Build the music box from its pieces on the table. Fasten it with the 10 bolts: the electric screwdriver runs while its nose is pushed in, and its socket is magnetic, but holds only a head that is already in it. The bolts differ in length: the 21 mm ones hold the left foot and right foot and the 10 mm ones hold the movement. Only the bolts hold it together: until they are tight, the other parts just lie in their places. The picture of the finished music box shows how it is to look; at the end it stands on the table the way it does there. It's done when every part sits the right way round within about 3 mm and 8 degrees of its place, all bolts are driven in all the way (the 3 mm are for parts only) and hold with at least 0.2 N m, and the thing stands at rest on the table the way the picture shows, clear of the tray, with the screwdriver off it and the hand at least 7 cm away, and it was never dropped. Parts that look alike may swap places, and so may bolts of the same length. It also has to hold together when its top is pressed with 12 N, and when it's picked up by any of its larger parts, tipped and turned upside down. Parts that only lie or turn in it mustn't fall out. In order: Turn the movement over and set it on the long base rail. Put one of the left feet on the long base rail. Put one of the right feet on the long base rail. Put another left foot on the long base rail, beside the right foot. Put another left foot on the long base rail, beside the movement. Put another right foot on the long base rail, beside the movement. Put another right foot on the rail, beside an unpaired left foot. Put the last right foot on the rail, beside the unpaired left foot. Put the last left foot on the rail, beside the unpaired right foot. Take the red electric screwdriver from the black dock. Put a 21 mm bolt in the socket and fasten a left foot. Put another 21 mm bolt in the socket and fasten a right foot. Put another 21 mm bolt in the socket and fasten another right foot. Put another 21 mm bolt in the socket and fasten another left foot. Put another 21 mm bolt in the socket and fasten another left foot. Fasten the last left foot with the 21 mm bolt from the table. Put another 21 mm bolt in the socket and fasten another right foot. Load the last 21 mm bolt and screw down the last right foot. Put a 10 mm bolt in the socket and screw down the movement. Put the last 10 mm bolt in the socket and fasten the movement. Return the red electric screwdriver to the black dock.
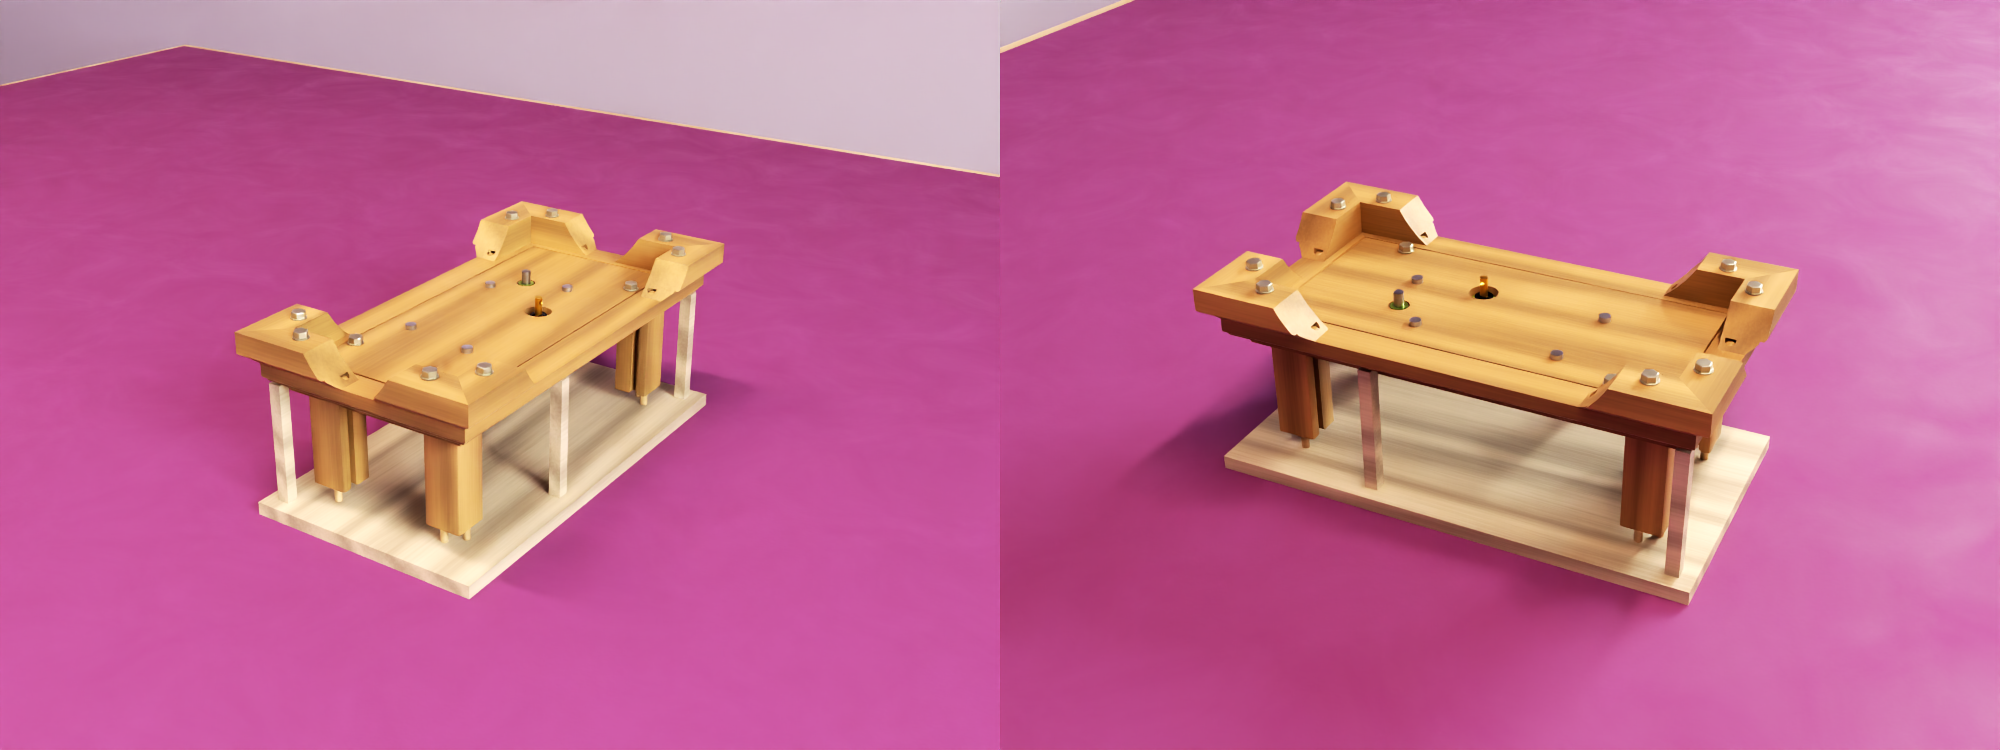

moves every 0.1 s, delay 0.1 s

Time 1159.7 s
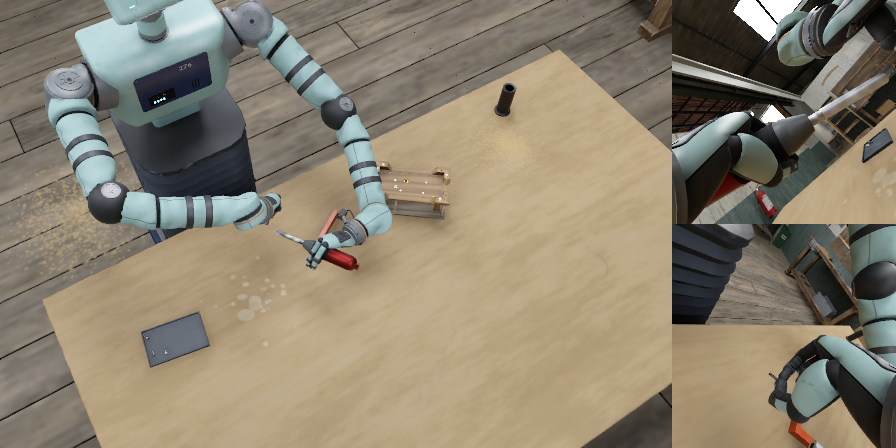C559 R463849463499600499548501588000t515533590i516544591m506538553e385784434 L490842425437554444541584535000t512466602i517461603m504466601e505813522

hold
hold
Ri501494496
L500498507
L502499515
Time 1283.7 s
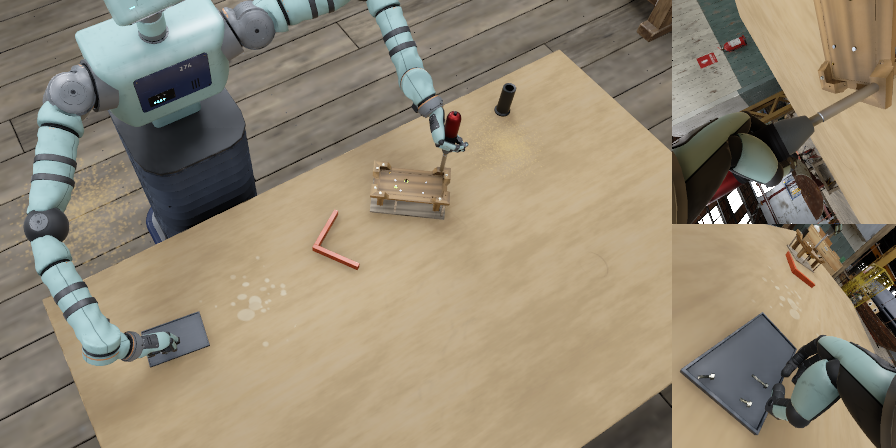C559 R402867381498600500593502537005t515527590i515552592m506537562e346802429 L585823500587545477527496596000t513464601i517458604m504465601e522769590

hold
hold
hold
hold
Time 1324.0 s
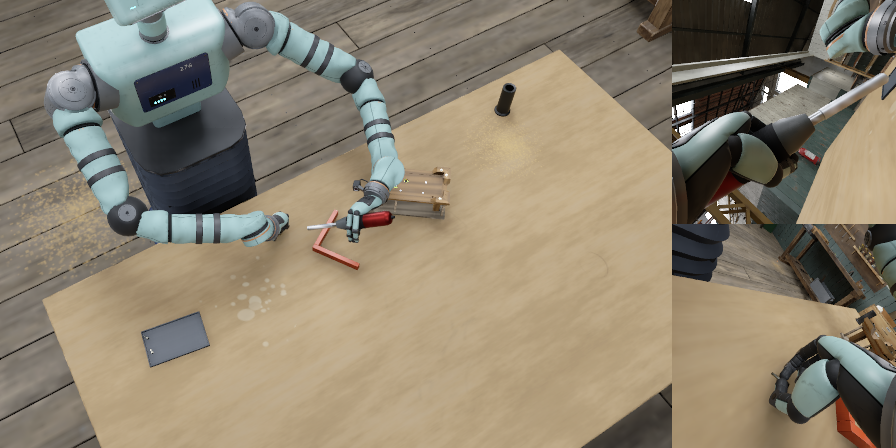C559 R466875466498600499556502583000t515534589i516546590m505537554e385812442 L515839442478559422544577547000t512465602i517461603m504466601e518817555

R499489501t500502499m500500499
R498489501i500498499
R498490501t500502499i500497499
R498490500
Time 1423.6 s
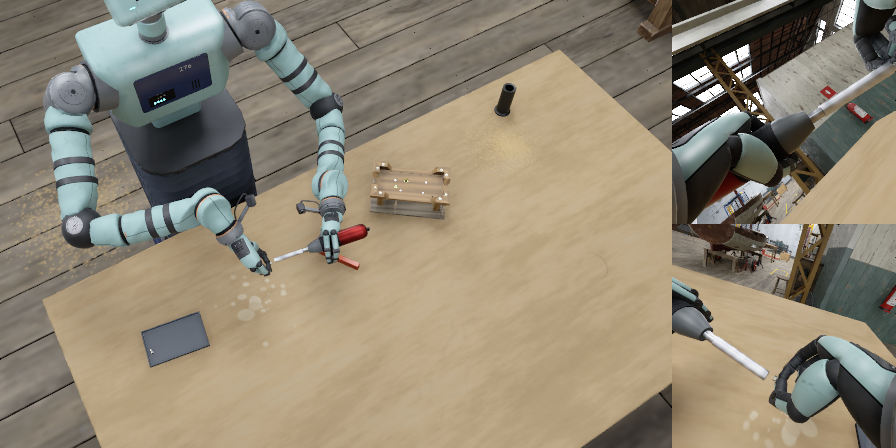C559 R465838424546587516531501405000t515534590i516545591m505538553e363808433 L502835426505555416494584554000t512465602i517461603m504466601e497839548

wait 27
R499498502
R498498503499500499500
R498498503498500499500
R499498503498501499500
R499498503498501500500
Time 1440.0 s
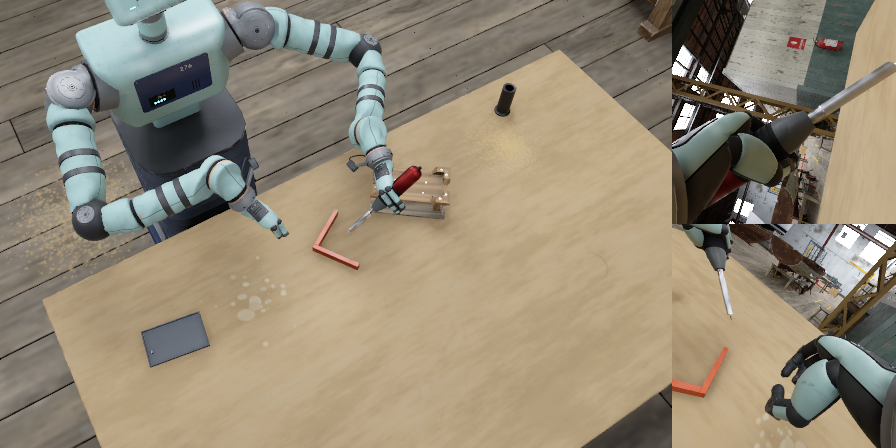C559 R471827444521597512571493430006t515526591i515552591m505536562e374797432 L544819453555566448510556582000t512465602i517461603m504466601e523805569

R519504534495484506500 L528487529511492487500e505472513
R520505535494485506500 L529486528511492487500
R520504536494485506500 L529487526511492487500
R520502536495485506500 L527491525511492487500
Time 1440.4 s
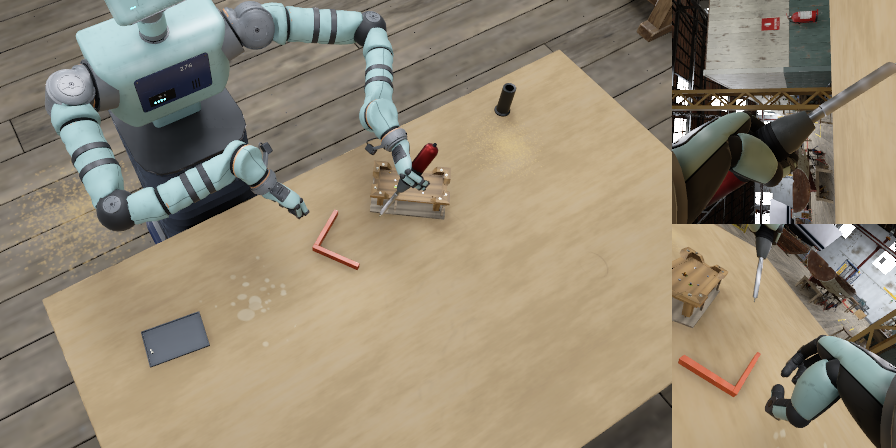C559 R480830458509599507586496449006t515526591i515552591m505536562e387795437 L559814466573559466510540591000t512465602i517461603m504466601e525793576

R517500531496488505500 L526494525511492487500
R512499523497491503500 L524496524511492487500
R506499514498494502500 L521498522511492486500
R501498506 L517502519511492486500
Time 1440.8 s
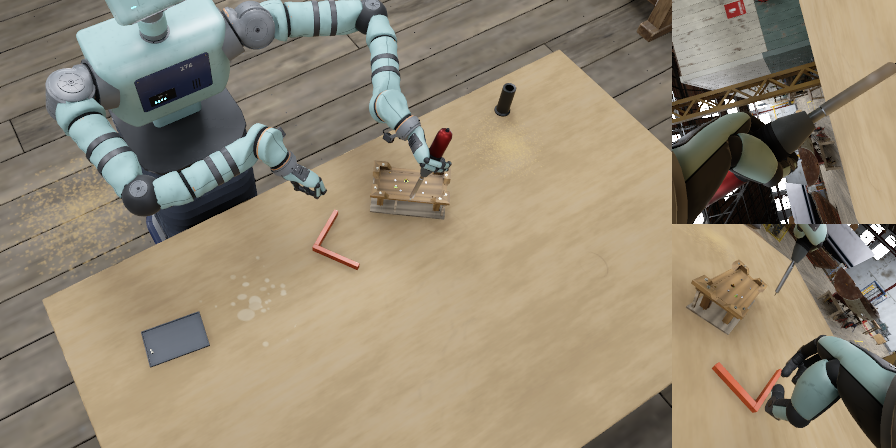C559 R488831471499600501594501466006t515526591i515552591m505536562e399793444 L572812477587547484505523597000t512465602i517461603m504466601e525787580

L513507515510493488500
L508513509508494490500
L503516504506496493500
L499515501
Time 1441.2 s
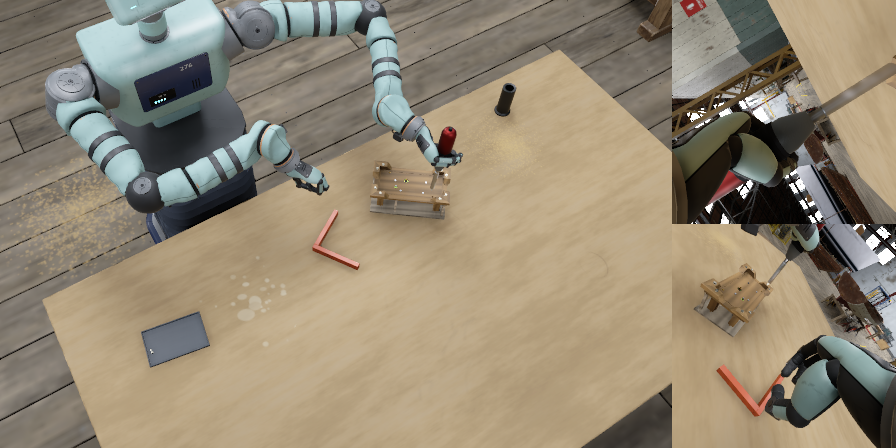C559 R489831472499600500595502468006t515526591i515552591m505536562e400792445 L579815484595531499498508600000t512465602i517461603m504466601e525790580

L498511501500499500500e500508496
hold
L497498500
hold
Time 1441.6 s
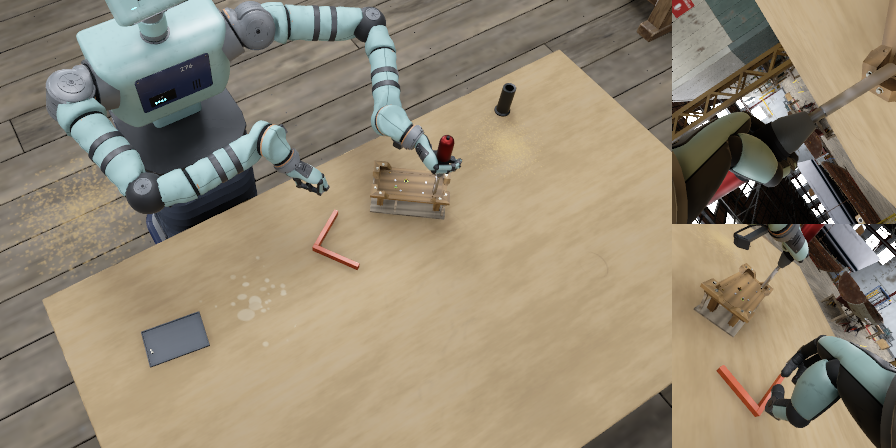C559 R489831472499600501595502468006t515526591i515552591m505536562e400793445 L580821485596528502496506600000t512465602i517461603m504466601e525793579

hold
hold
hold
hold
hold
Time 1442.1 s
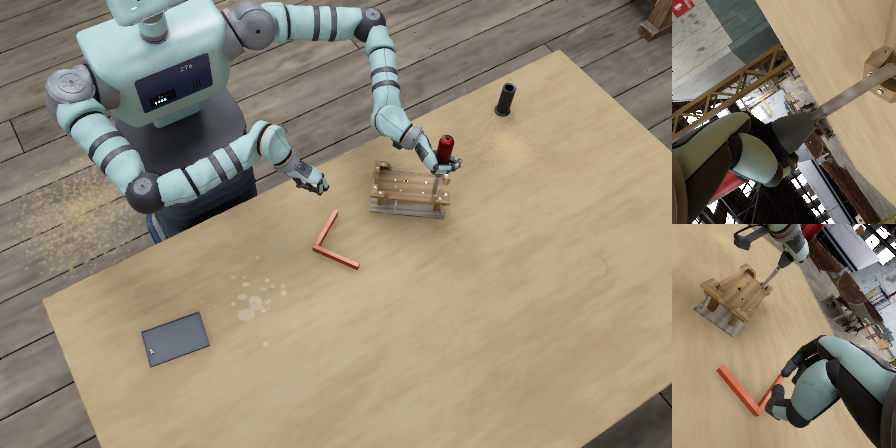C559 R489831472499600501595502468006t515526591i515552591m505536562e400793445 L580821485596528502496506600000t512465602i517461603m504466601e525793578

hold
hold
hold
hold
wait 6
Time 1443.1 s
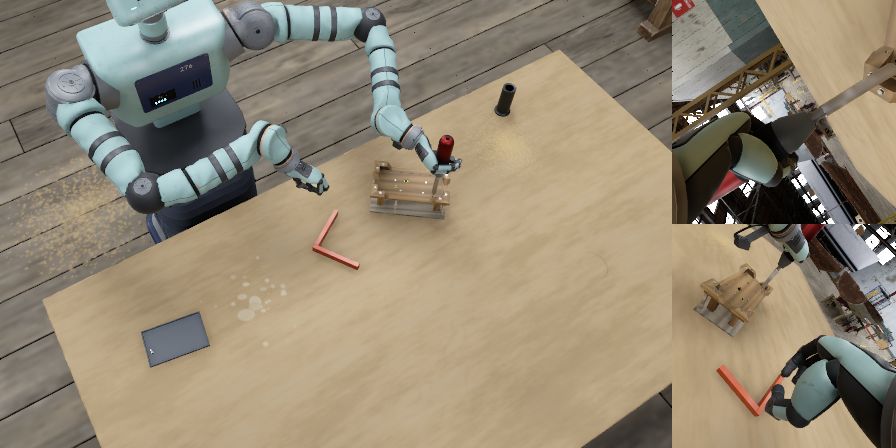C559 R489831472499600501595502468006t515526591i515552591m505536562e400793445 L580820485596528502496506600000t512465602i517461603m504466601e525793578

hold
hold
Lt506480490
hold
hold
Lt506480491
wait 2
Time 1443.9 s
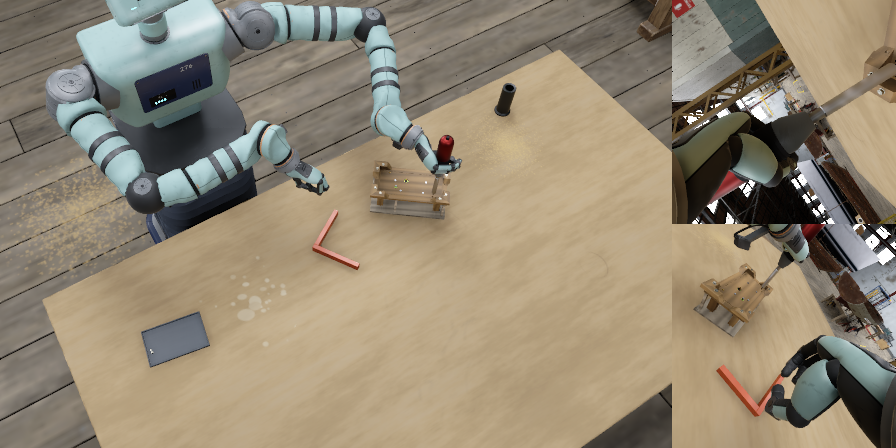C559 R489831472499600501595502468006t515526591i515552591m505536562e400793445 L580820485596528502496506600000t512464602i517461603m504466601e525793578

hold
hold
hold
hold
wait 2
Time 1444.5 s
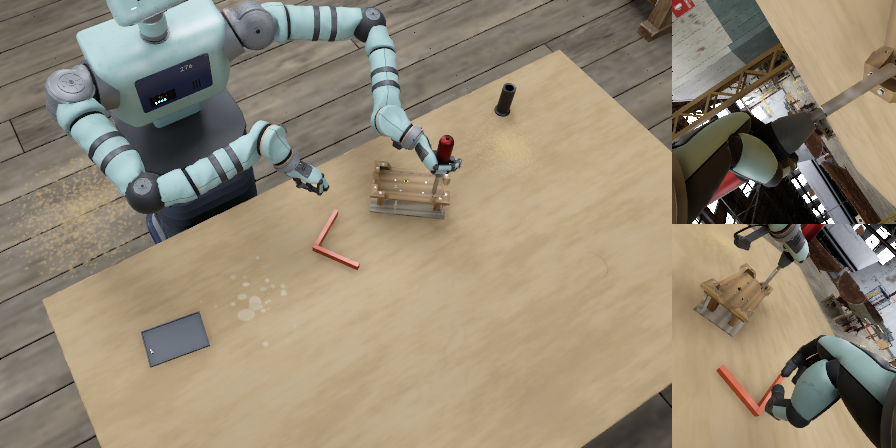C559 R489831472499600501595502468006t515526591i515552591m505536562e400793445 L580820485596528502496506600000t512465602i517461603m504466601e525793578

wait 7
L498497500
L497497499
L496497498
L496497497
L497497498
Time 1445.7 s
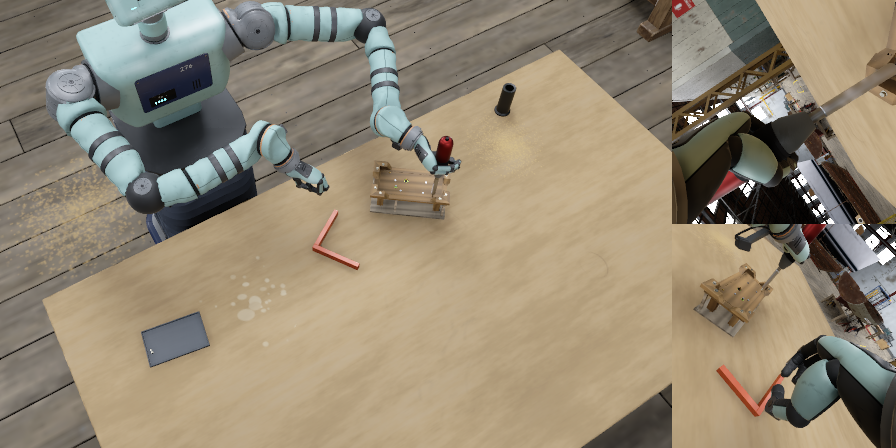C559 R489831472499600501595502468006t515526591i515552591m505536562e400793445 L579821484596528502496506600000t512465602i517461603m504466601e525794578

hold
hold
hold
hold
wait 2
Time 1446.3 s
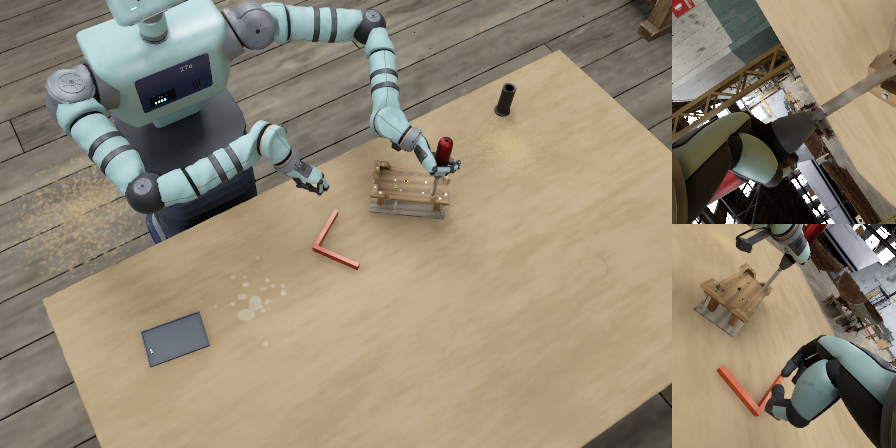C559 R489831472499600501595502468006t515526591i515552591m505536562e400793445 L579821483596528502496506600000t512465602i517461603m504466601e525794577

hold
hold
hold
hold
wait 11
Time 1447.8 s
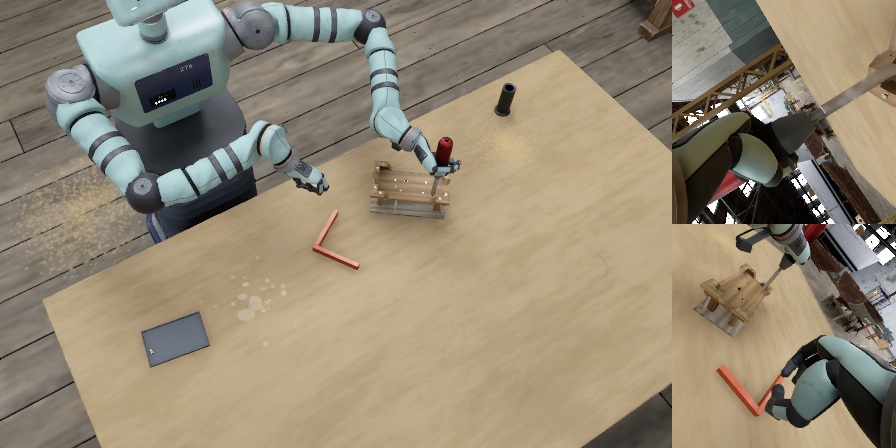C559 R489831472499600501595502468006t515526591i515552591m505536562e400793445 L579821483596528502496506600000t512465602i517461603m504466601e525794577

hold
hold
hold
hold
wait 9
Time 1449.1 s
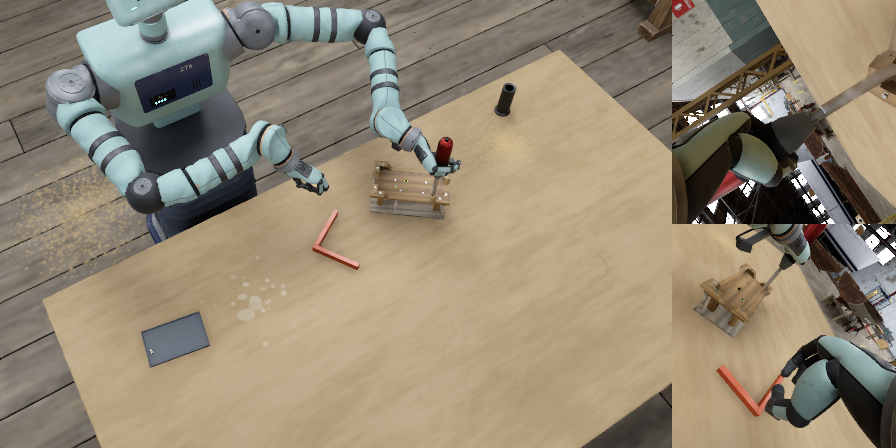C559 R489831472499600501595502468006t515526591i515552591m505536562e400793445 L579821483596528502496506600000t512465602i517461603m504466601e525794577

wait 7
L499498501
hold
L499498500
L499498500
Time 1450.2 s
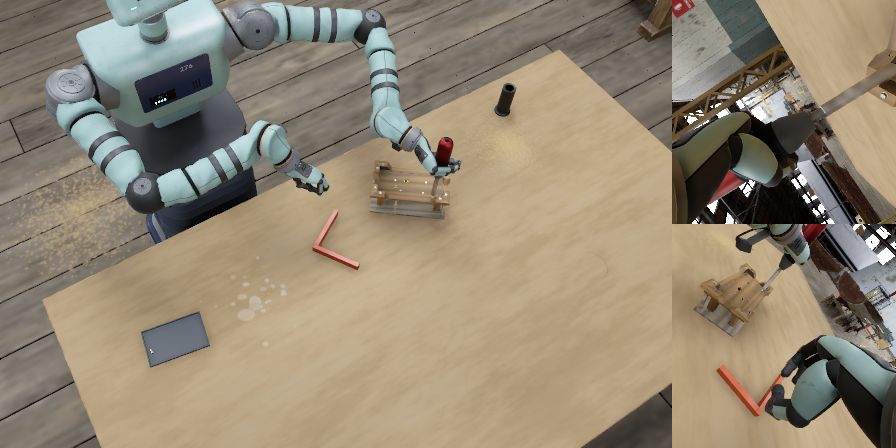C559 R489831472499600501595502468006t515526591i515552591m505536562e400793445 L579821483596528502496506600000t512465602i517461603m504466601e525794577

L498499500
L498499501
L498499501
Lt507480490
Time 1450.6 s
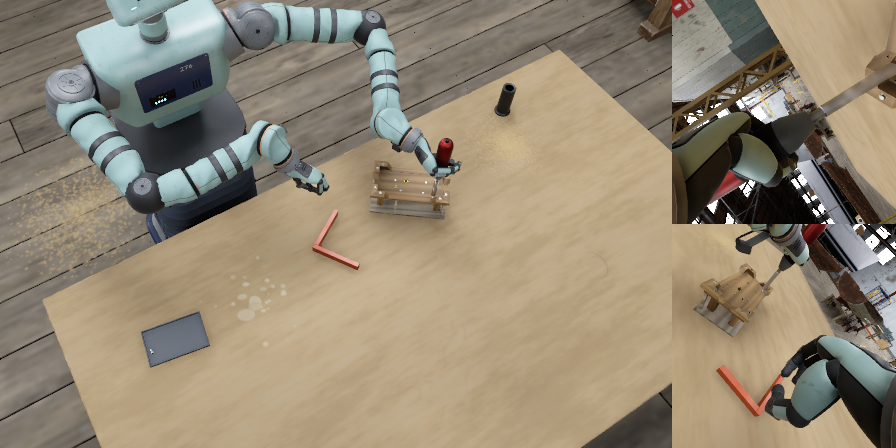C559 R489831472499600501595502468006t515526591i515552591m505536562e400793445 L579822483596528502496506600000t512465602i517461603m504466601e525795577

L498499501
L498499501
L498499501t507480491
L498500501
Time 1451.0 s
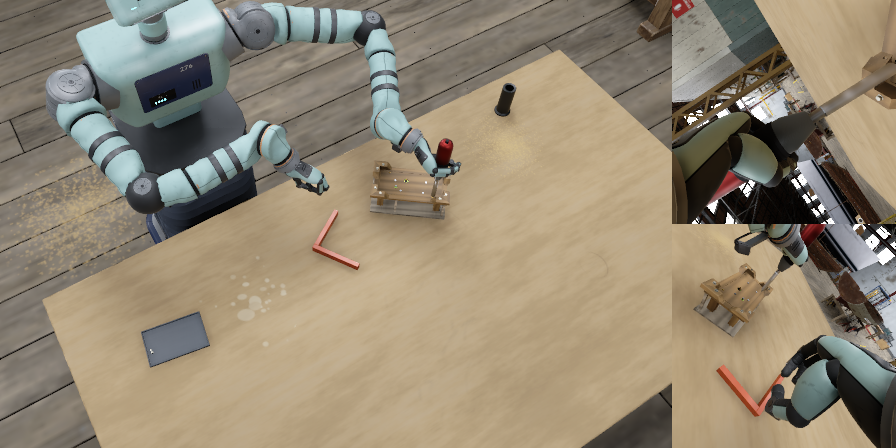C559 R489831472499600501595502468006t515526591i515552591m505536562e400793445 L579822483596528502496506600000t512464601i517461603m504466601e525795577

L498499500
L498499500
hold
L498497501
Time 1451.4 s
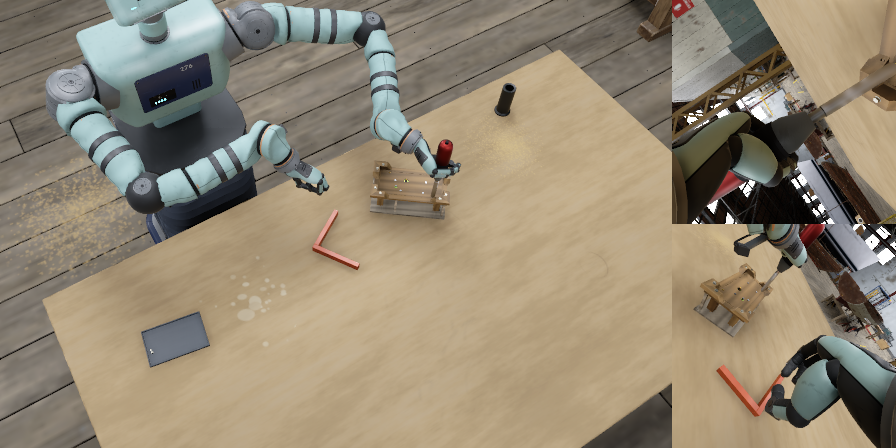C559 R489831472499600501595501468006t515526591i515552591m505536562e400793445 L579823483596528502496506600000t512465602i517461603m504466601e525796577

hold
L499497500
hold
hold
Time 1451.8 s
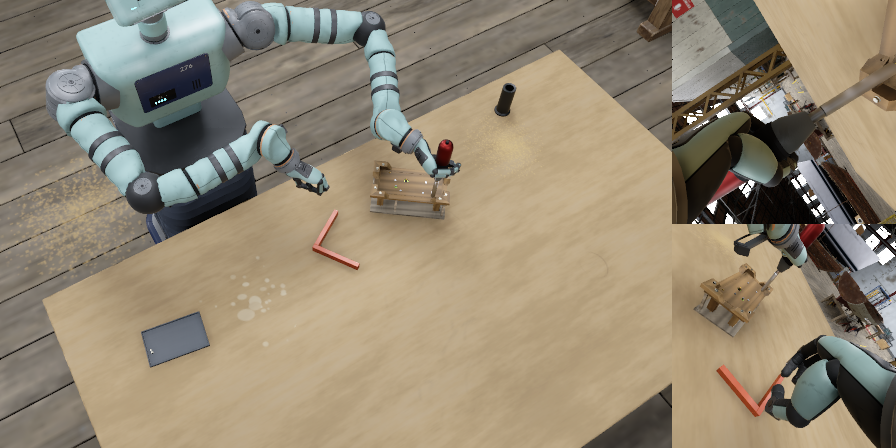C559 R489831472499600501595502468006t515526591i515552591m505536562e400793445 L580823483596528502496506600000t512465602i517461603m504466601e525796577

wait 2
L499498500
L499499500
L498500500
L497501500
L498501501
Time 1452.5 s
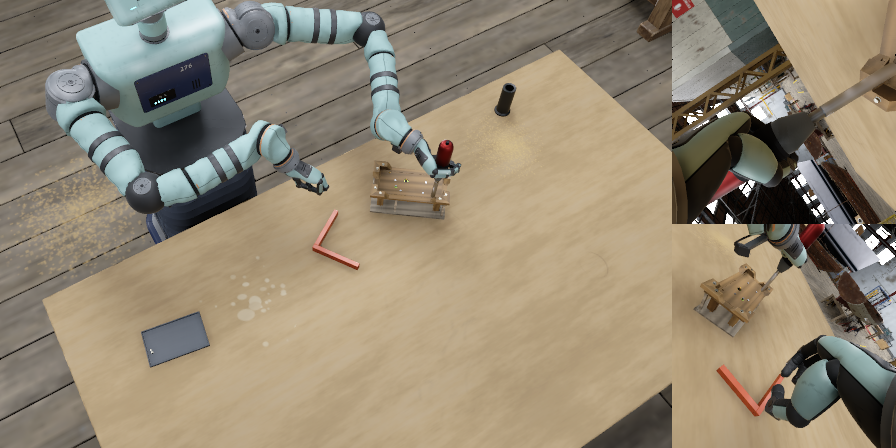C559 R488831472499600501595501468006t515526591i515552591m505536562e400793445 L580823483596528502496506600000t512465602i517461603m504466601e525796577

L499501501
hold
hold
hold
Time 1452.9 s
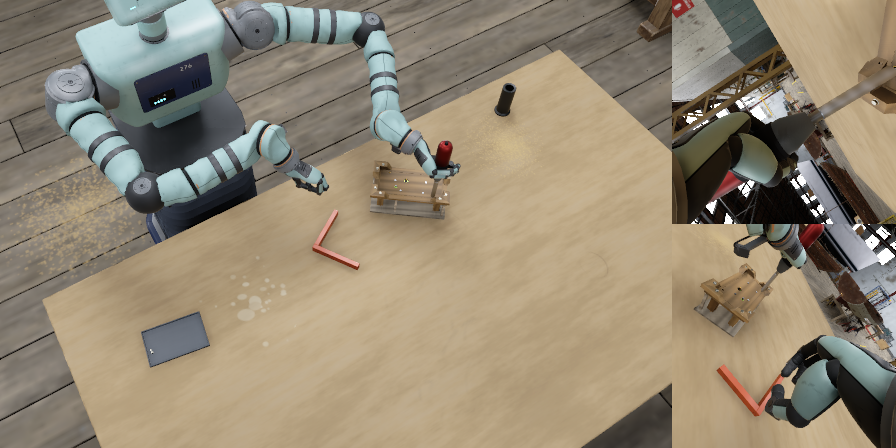C559 R488831472499600501595501468006t515526591i515552591m505536562e400793445 L579824483596529502496506600000t512465602i517461603m504466601e525796577

L499500500
hold
hold
L499501501
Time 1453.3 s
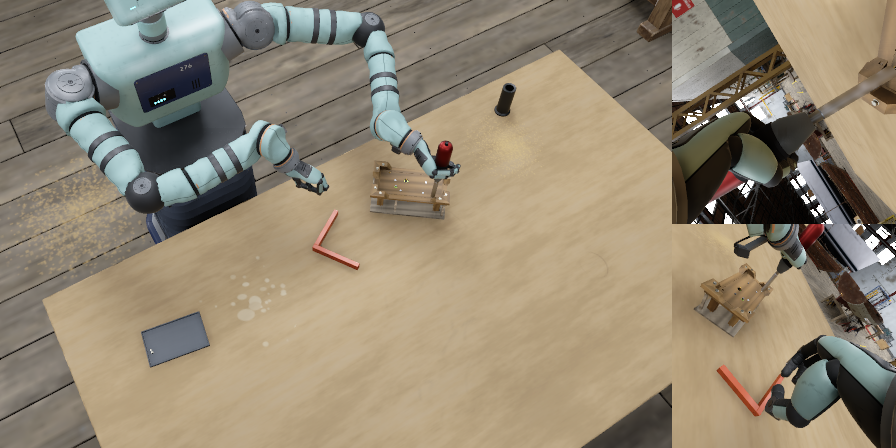C559 R488831472499600501595501468006t515526591i515552591m505536562e400793445 L579824483596529502496506600000t512465602i517461603m504466601e525796577

hold
hold
hold
hold
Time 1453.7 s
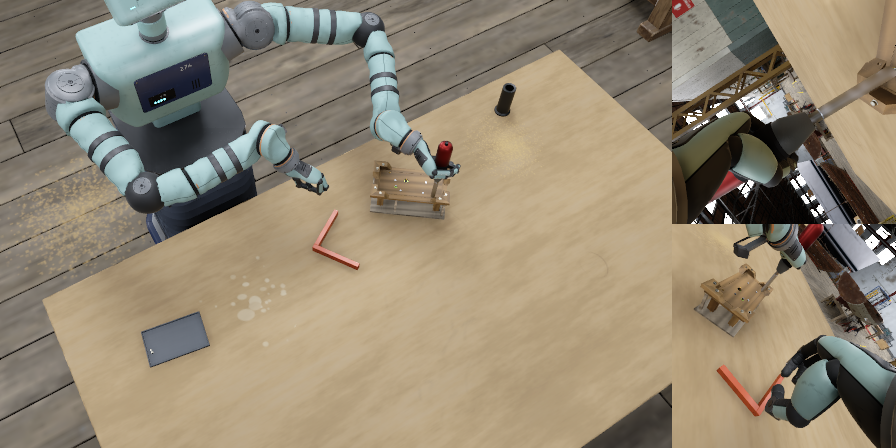C559 R488831472499600501595501468006t515526591i515552591m505536562e400793445 L579824483596529502496506600000t512465602i517461603m504466601e525797577

hold
hold
hold
hold
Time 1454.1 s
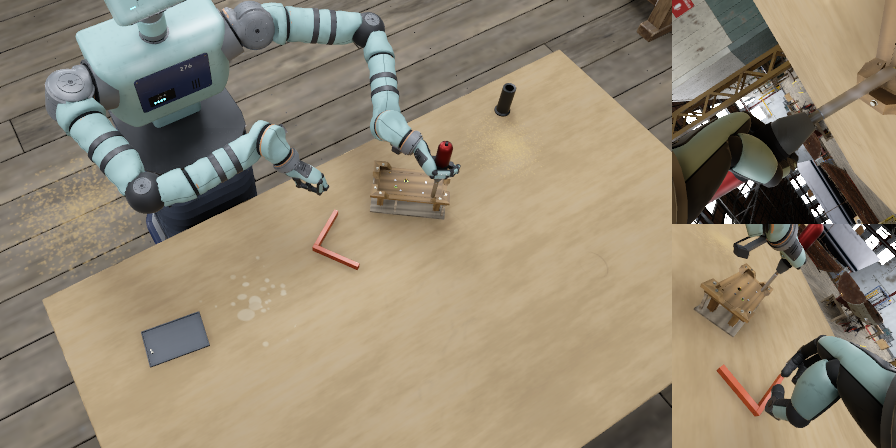C559 R488831472499600501595501468006t515526591i515552591m505536562e400793445 L579824483596529502496506600000t512465602i517461603m504466601e525797577

hold
hold
hold
hold
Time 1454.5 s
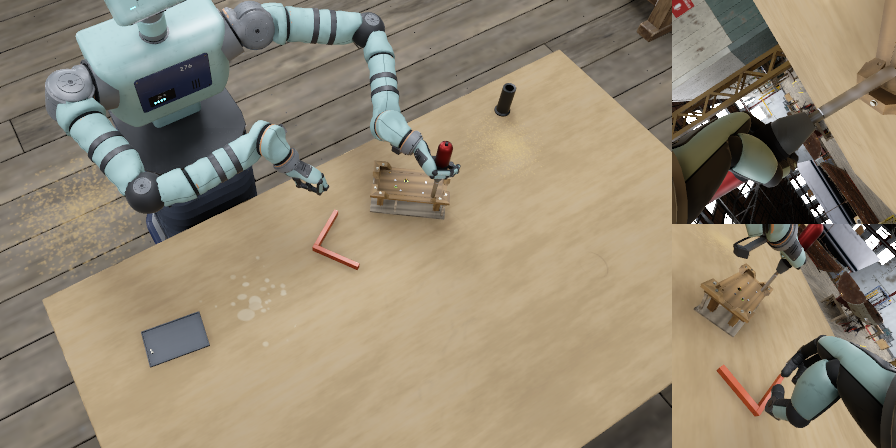C559 R488831472499600501595501468006t515526591i515552591m505536562e400793445 L579824483596529502496506600000t512465602i517461603m504466601e525797577

hold
hold
hold
hold
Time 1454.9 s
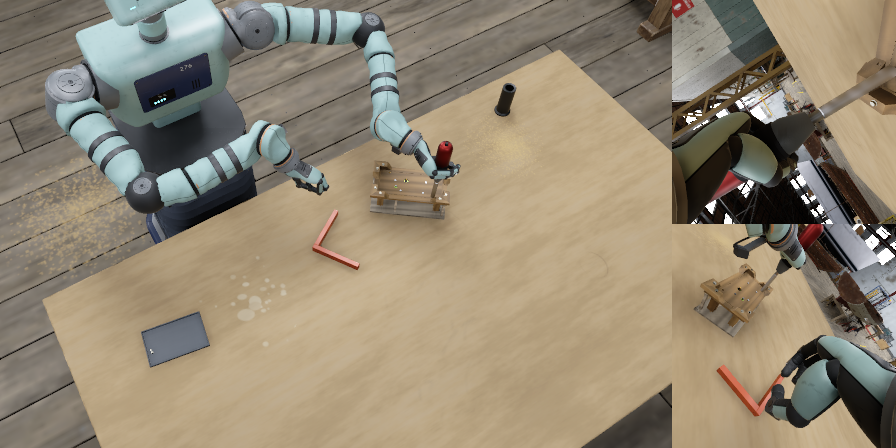C559 R488831472499600501595501468006t515526591i515552591m505536562e400793445 L579824483596529502496506600000t512465602i517461603m504466601e525797577

hold
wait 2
R498499499499500499500
R493499493497498496500 L499500501
R489499487494496493500
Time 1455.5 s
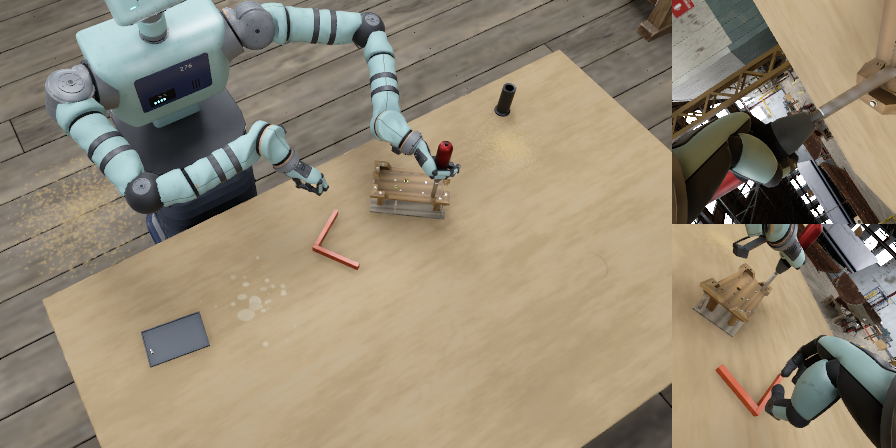C559 R488831472500600499595500468006t515526591i515552591m505536562e400793445 L579824483596529502496506600000t512465602i517461603m504466601e525797577

R489497481491495490500
R493495478489494489500 L498500500
R498492477488493489500
R502490477487492489500
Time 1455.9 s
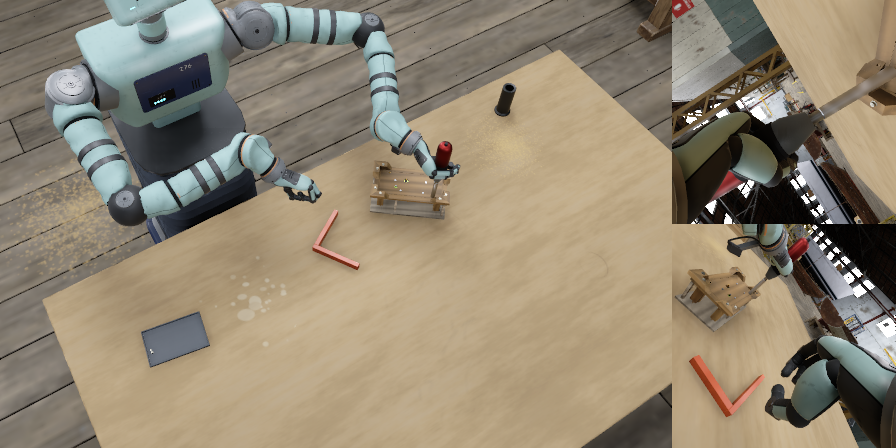C559 R485830462515598485596482478006t515526591i515552591m505536562e391796439 L579824483596529502496506600000t512465602i517461603m504466601e525797577

R503490477487492490500
R502490479487492491500
R499490481486492491500 L499500501
R496492483486492491500
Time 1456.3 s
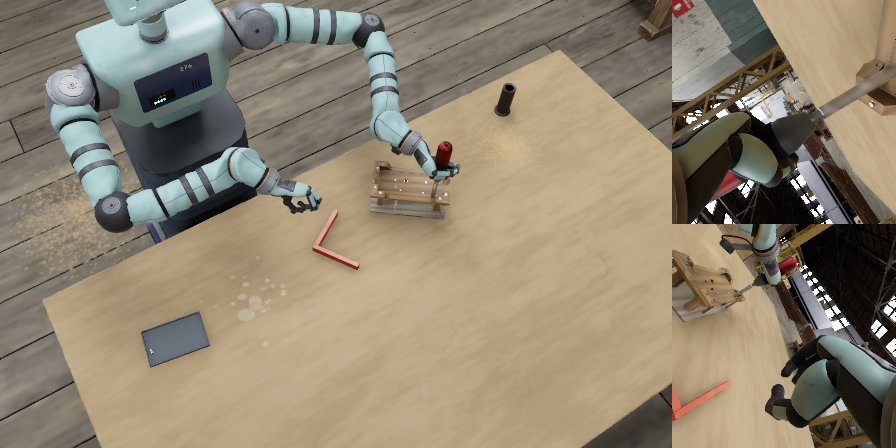C559 R487826452532590469594465495006t515526591i515552591m505536562e384797436 L579825483596529502496506600000t512465602i517461603m504466601e525797577

R495493486486491492500
R495492487485491493500
R494492488485491493500e485497494 L499500501
R494493489486491494500
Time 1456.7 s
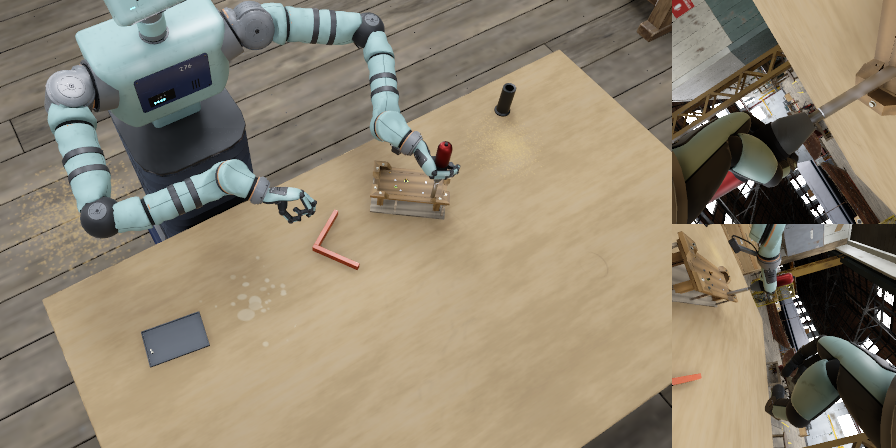C559 R486822445546577455588456517006t515526591i515552591m505536562e377797433 L579825483596529502496506600000t512465602i517461603m504466601e525797577

R493494490486491495500
R493494491485491495500
R493494492485491495500
R493495493485491495500
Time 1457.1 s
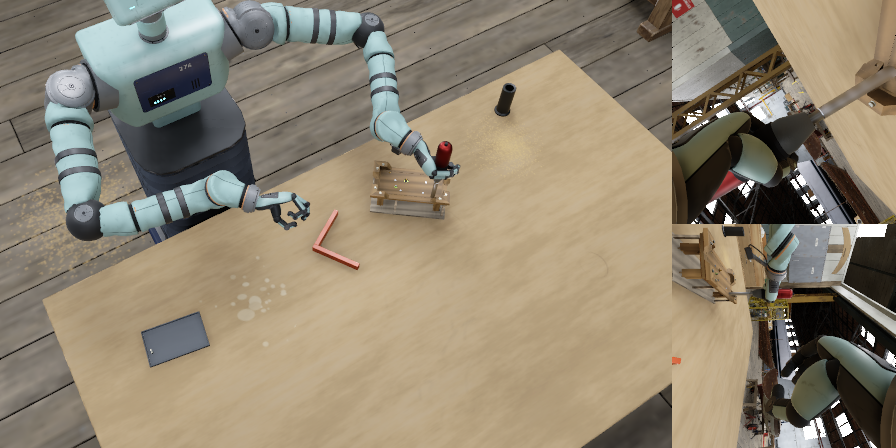C559 R483819440559561447581456539006t515526591i515552591m505536562e370796430 L579825483596529502496506600000t512465602i517461603m504466601e525797577

R492495494485491496500 L499501500i498523485
R492496494485490497500
R492497495484490497500
R492497496484491498500
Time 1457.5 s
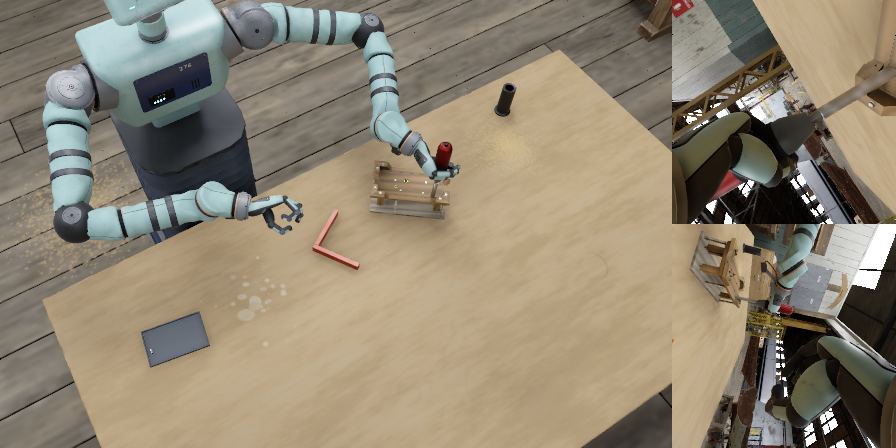C559 R481818438570545444571464560006t515526591i515552591m505536562e364796429 L579825483596529502496506600000t512465602i517461603m504466601e525797577

R492498496485491498500
R491499496485491498500
R490500496484491499500
R490500497484490499500
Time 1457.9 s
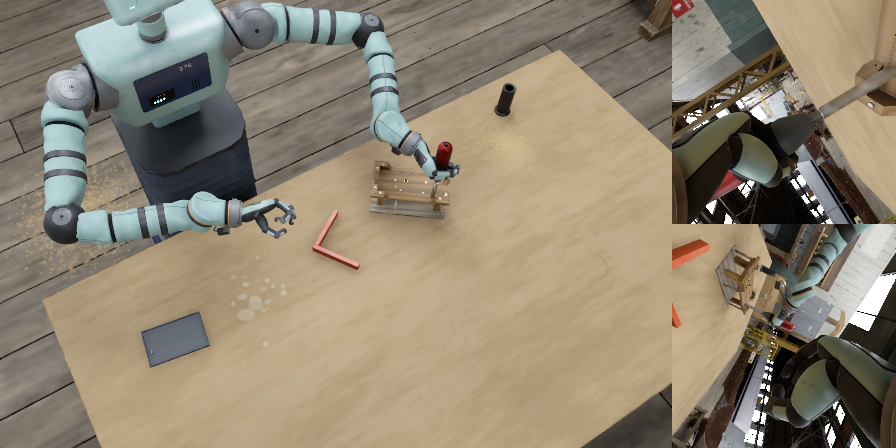C559 R478817436578530445561479576006t515526591i515552591m505536562e359796428 L579825483596529502496506600000t512465602i517461603m504466601e525797577

R491501497485490500500
R490503498485491500500
R489504498485491500500
R489505498485490501500
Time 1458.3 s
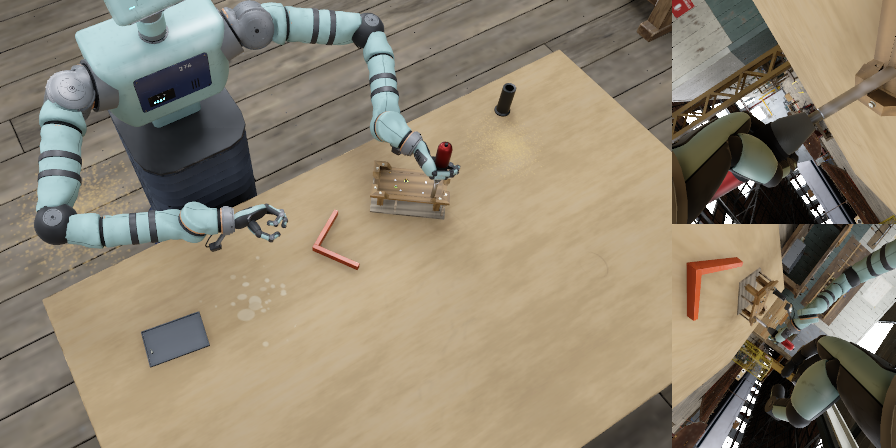C559 R474818435586517452549499587006t515526591i515552591m505536562e354796428 L579825483596529502496506600000t512465602i517461603m504466601e525797577

R489505498484490501500
R489506498485490501500
R488507497485491502500
R488507496485491503500
